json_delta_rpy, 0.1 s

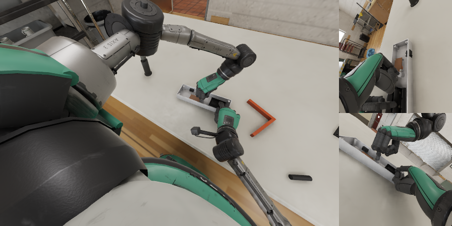R 420 26 9, 40 14 -90, 89 17 42, 0, tips 33 78 95, 29 110 122, 5 40 64, -10 38 58, -22 37 55. L 466 132 37, -10 -9 -99, 61 -80 2, 0, tips 21 -44 80, 17 -50 125, 6 -44 74, -10 -40 66, -22 -39 59. Base. Head 35 54. Camera 121 42 492, 35 34 -87, 57 -82 -9

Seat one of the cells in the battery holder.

{"right": {"index": {"index_x": 0.6, "index_y": 1.2, "index_z": -0.9}}}
